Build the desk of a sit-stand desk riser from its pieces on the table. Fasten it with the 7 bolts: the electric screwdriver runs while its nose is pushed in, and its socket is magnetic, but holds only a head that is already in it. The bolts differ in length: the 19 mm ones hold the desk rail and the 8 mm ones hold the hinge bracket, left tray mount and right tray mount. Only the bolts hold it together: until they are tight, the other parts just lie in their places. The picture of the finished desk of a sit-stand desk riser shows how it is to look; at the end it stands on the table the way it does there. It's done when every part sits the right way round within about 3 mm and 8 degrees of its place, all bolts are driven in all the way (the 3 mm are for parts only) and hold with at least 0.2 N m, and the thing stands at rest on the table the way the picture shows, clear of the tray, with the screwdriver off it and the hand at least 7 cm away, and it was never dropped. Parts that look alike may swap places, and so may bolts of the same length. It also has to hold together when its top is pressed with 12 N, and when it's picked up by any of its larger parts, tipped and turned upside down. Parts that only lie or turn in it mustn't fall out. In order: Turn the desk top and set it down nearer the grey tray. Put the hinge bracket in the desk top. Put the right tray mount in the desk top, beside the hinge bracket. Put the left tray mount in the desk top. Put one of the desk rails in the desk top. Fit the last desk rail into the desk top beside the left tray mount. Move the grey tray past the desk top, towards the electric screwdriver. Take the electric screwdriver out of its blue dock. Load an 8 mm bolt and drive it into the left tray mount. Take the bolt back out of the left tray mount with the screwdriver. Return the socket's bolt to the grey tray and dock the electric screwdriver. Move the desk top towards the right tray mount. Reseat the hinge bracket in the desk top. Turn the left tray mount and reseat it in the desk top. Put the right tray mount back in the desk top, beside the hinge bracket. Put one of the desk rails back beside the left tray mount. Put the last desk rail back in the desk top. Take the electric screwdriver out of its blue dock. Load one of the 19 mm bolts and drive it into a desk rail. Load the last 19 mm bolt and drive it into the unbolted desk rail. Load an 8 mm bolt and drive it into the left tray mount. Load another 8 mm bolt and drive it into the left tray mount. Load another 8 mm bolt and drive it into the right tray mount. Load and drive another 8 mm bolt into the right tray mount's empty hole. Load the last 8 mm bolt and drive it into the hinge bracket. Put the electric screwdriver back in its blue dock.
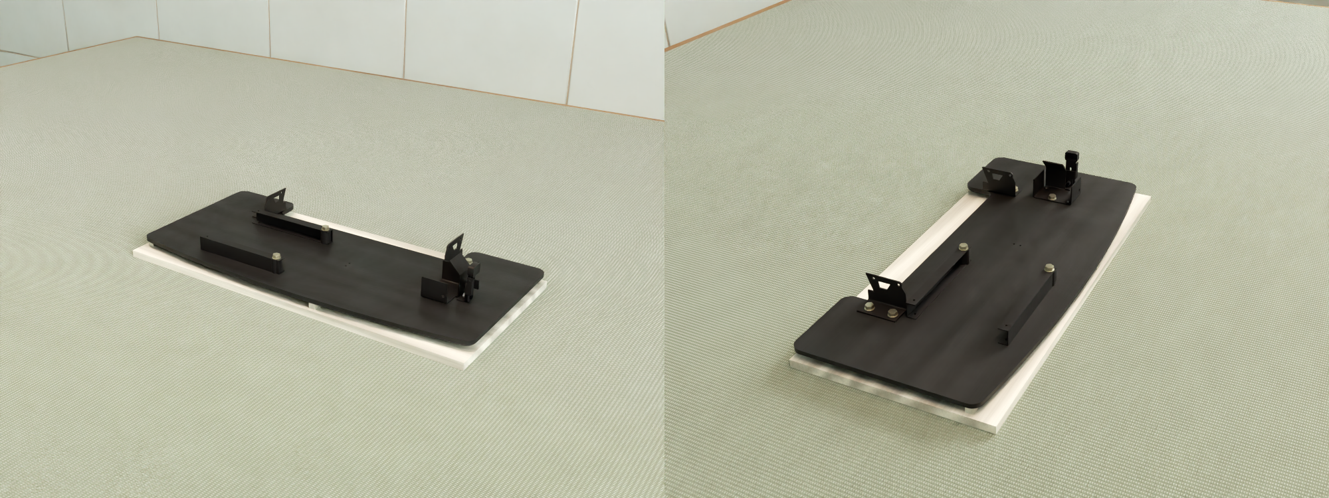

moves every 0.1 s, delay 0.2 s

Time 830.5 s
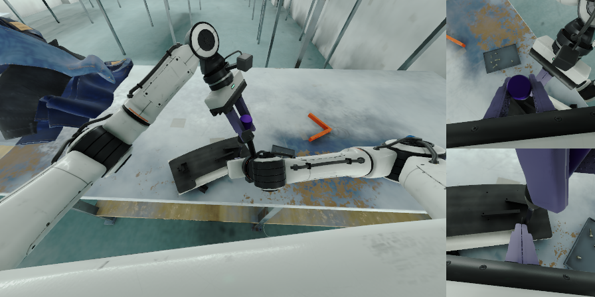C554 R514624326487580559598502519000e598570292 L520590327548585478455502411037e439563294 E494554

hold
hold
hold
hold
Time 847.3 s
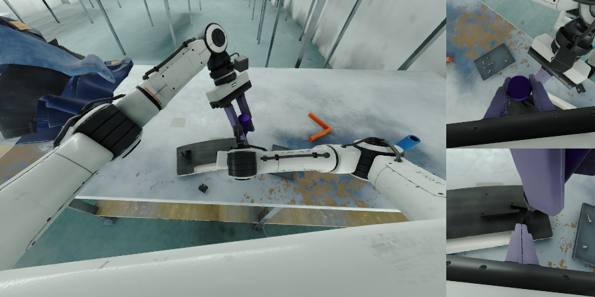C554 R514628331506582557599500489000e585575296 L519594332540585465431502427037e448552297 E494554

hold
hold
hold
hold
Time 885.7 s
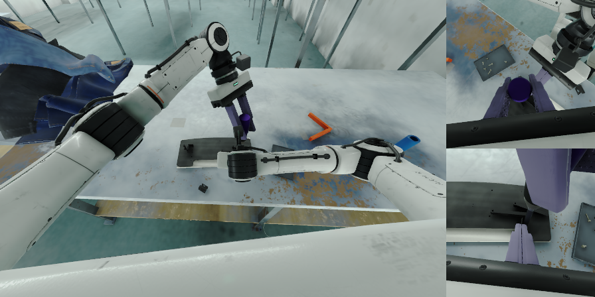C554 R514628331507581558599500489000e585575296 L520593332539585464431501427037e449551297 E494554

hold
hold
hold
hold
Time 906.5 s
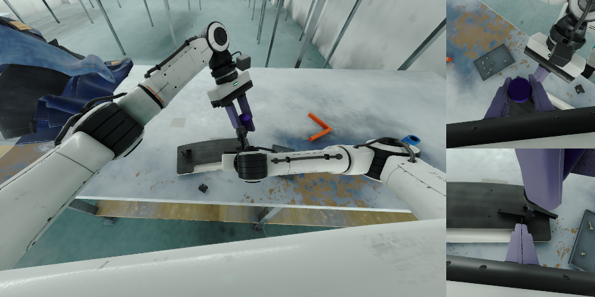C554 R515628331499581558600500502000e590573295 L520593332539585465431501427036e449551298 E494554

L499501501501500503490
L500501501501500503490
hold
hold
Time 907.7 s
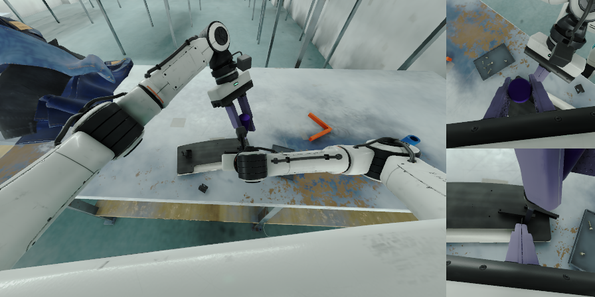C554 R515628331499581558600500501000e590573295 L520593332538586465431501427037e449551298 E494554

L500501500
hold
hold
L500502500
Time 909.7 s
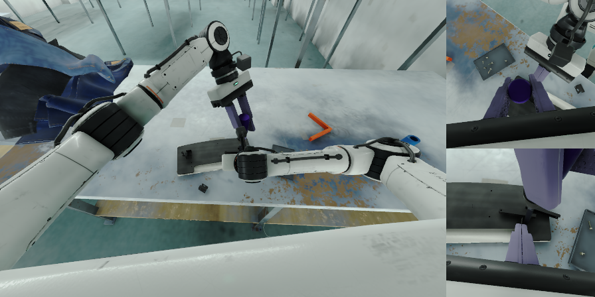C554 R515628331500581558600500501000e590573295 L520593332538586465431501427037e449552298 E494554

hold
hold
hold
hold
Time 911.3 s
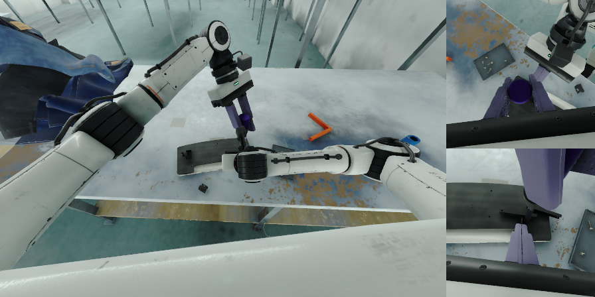C554 R515628331499581558600500501000e590573295 L520593332538586465431501427037e449551298 E494554

L499502501500500501490
hold
hold
L500501500500500502500
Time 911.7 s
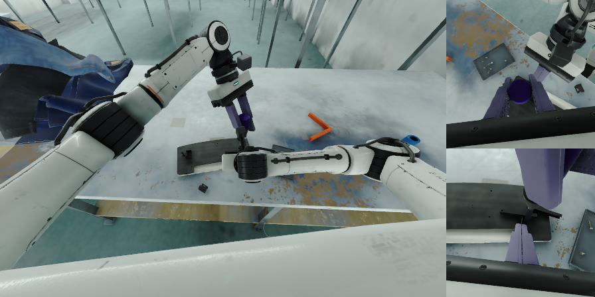C554 R515628331499581558600500501000e590573295 L520593332538586465431501427036e449551298 E494554

hold
hold
hold
hold
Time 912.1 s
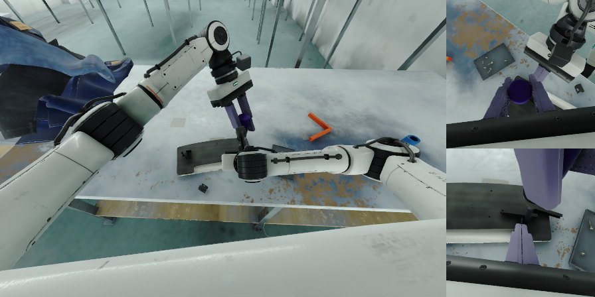C554 R515628331499582558600500502000e590573295 L519593332538586465431501427037e449552298 E494554

L500502501
hold
hold
hold
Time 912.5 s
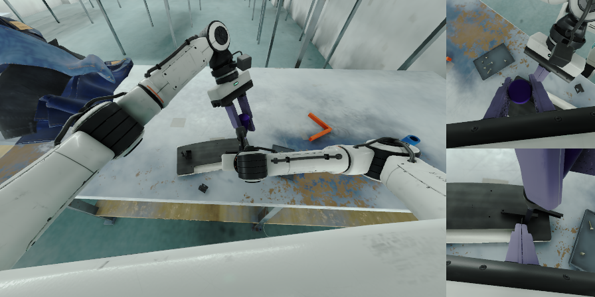C554 R515628331499582558600500502000e590573295 L520593332538586465431501427037e449551298 E494554

hold
hold
hold
hold
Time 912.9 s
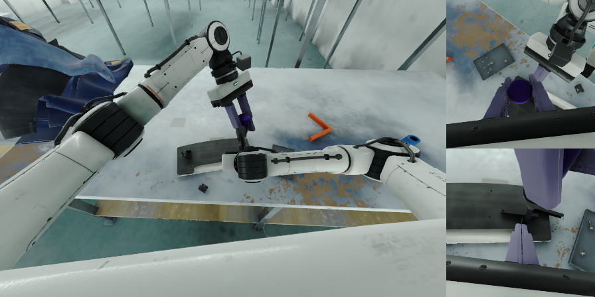C554 R515628330499582558600500502000e590573295 L519593332538586465431501427037e449551298 E494554

hold
hold
hold
hold
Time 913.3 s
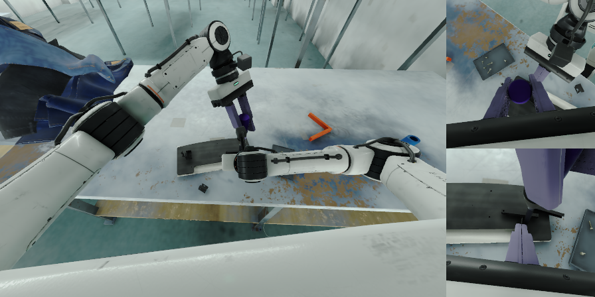C554 R515628330499582558600500502000e590573295 L520593332538586465431501428037e450551298 E494554

hold
hold
hold
hold
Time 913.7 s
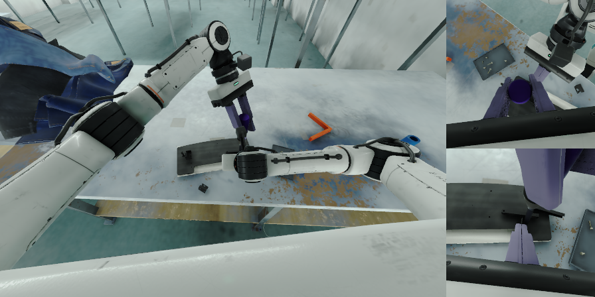C554 R515628330499582558600500502000e590573295 L520593332538586465431501428037e450551298 E494554

hold
hold
hold
hold
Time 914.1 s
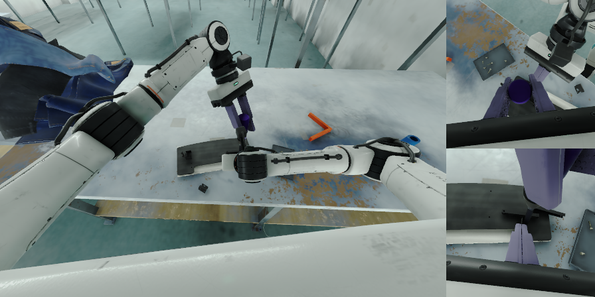C554 R515628330499581558600500502000e590573295 L520593332538586465431501428037e449551298 E494554

hold
hold
hold
hold
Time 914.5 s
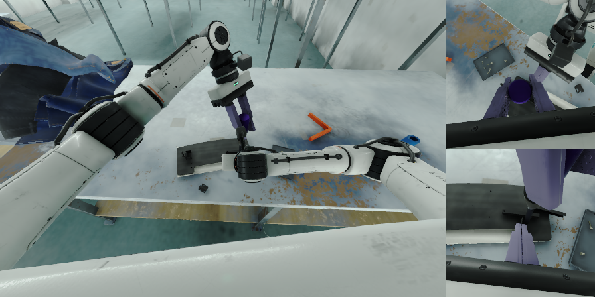C554 R515628330499582558600500502000e590573295 L520593332538586465431501428037e450551298 E494554

hold
hold
hold
hold
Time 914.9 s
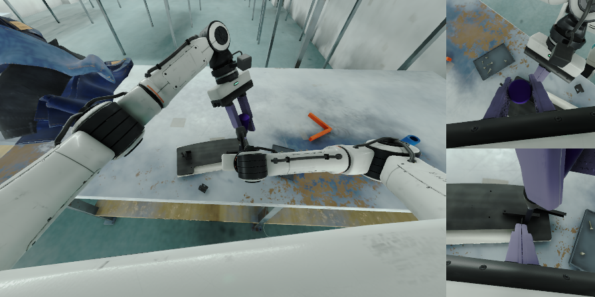C554 R515628331499582558600500502000e590573295 L519593332538586465431501427037e450551298 E494554

hold
hold
hold
hold
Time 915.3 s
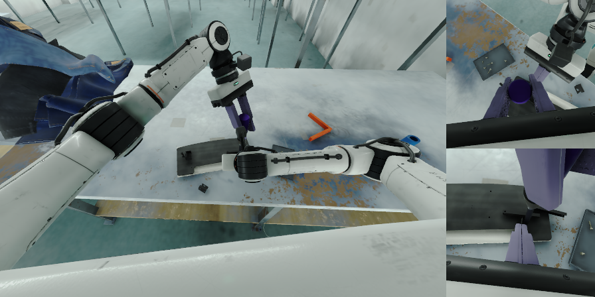C554 R515628331499582558600500502000e590573295 L520593332538586465431501428037e449551298 E494554

hold
hold
hold
hold
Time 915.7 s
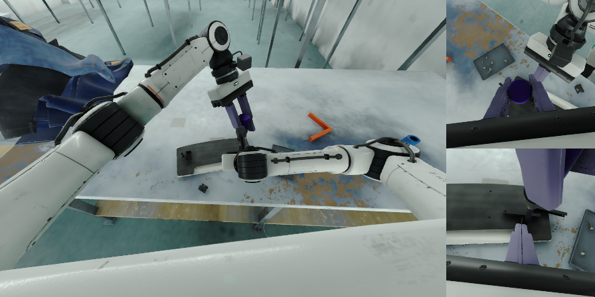C554 R515628331499582558600500502000e590573295 L520593332538586465431501427037e450551298 E494554

hold
hold
hold
hold
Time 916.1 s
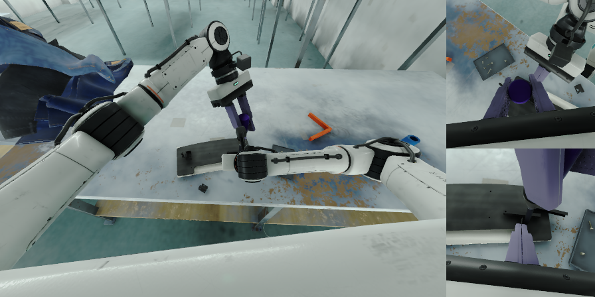C554 R515628331499582558600500502000e590573295 L520593332538586465431501427037e449551298 E494554

hold
hold
hold
hold
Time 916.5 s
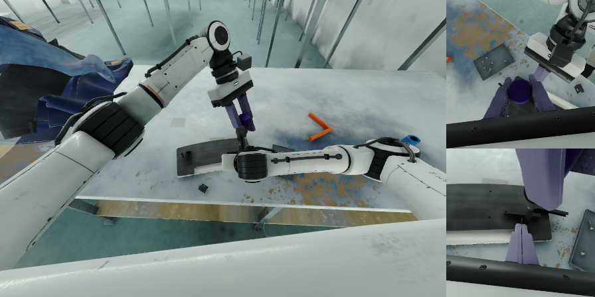C554 R515628331499582558600500502000e590573295 L520593332538586465431501427037e450551298 E494554

hold
hold
hold
hold
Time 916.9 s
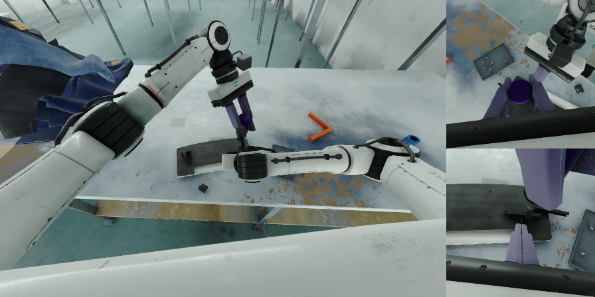C554 R515628331499582558600500502000e590573295 L520593332538586465431501428037e450551298 E494554

hold
hold
hold
hold
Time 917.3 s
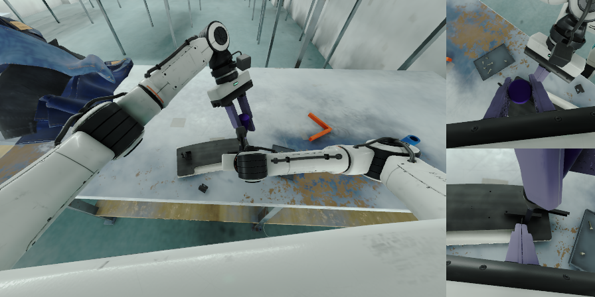C554 R515628331499582558600500501000e590573295 L520593332538585465431501427037e449551298 E494554

hold
hold
hold
hold
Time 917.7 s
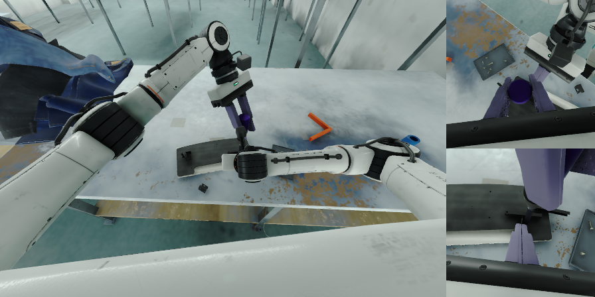C554 R515628331499582558600500502000e590573295 L520593332538586465431501428037e450551298 E494554

hold
hold
hold
hold
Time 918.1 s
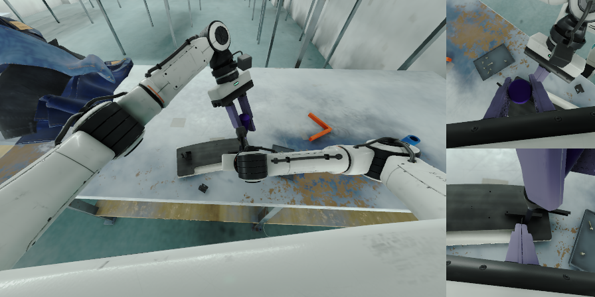C554 R515628331499582558600500502000e590573295 L520593332538586465431501428037e450551298 E494554

hold
hold
hold
hold
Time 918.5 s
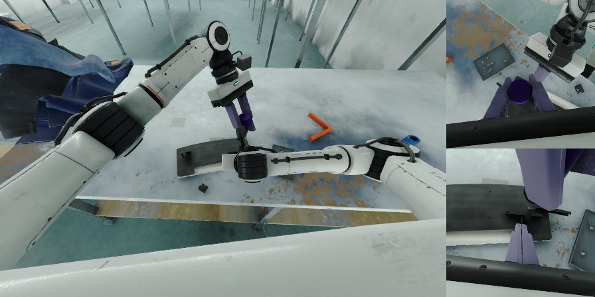C554 R515628331499582558600500502000e590573295 L520593332538586465431501428037e450551298 E494554

L500501501
hold
L500500501
hold
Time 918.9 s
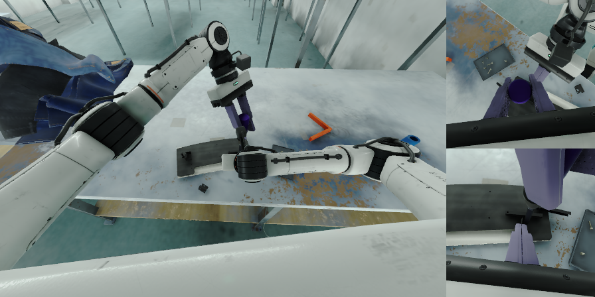C554 R515628331499582558600500502000e590573295 L519593332538585465431501427037e449551298 E494554

L500499501
L500498501
hold
L499497500
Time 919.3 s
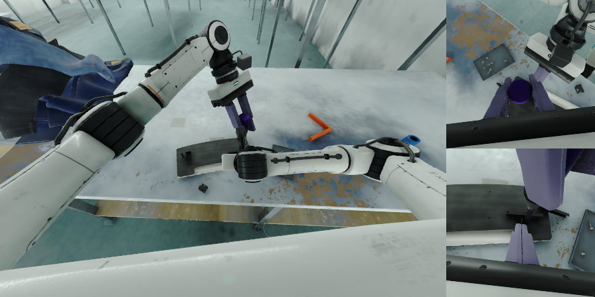C554 R515628331499582558600500502000e590573295 L520593332538585465431501427037e450551298 E494554

hold
L500496501
hold
R500500500500500500500 L500499500500500500500
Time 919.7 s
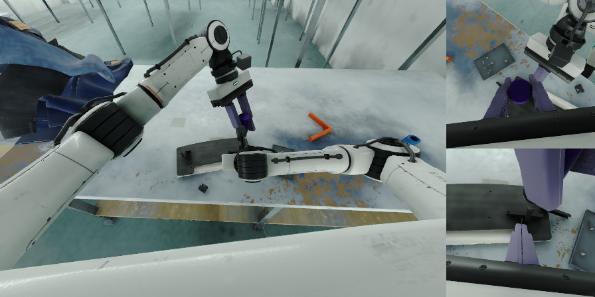C554 R515628331499581558600500502000e590573294 L519593332538585465431501427037e449551297 E494554

L499500500500500501500
L499499500
hold
hold
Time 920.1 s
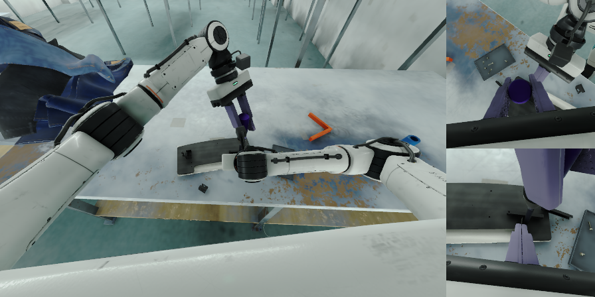C554 R515628331500581558600499501000e590573294 L520593332539585465431501427037e449551297 E494554

hold
hold
hold
hold
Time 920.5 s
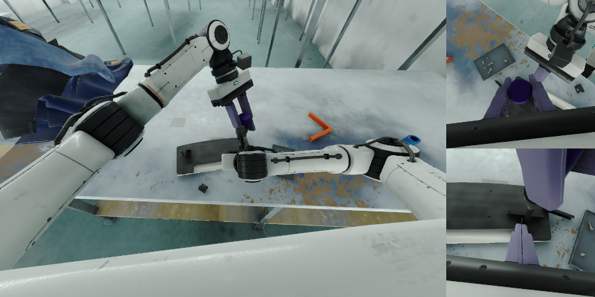C554 R514628331499581558600500502000e590573294 L520593332538585465431501427037e449551297 E494554

hold
hold
hold
hold
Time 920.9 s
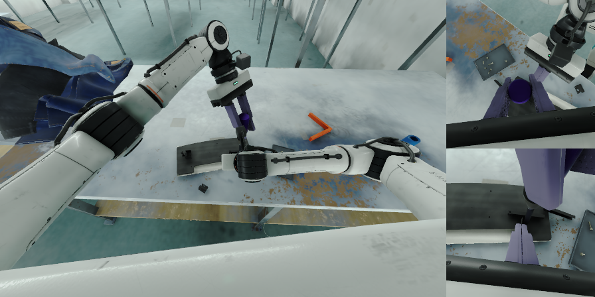C554 R515628331499581558600500502000e590573294 L519593332539585465431501427037e449551297 E494554

hold
hold
hold
hold
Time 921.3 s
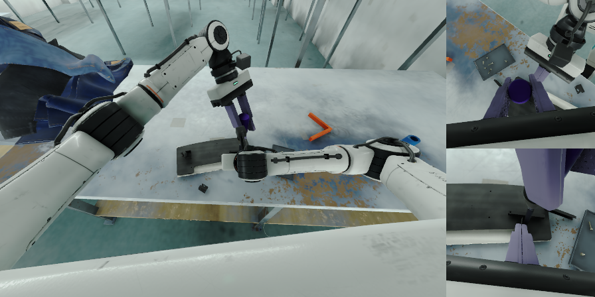C554 R515628331499582558600500502000e590573294 L519593332539585465431501427037e449551297 E494554

hold
hold
hold
hold
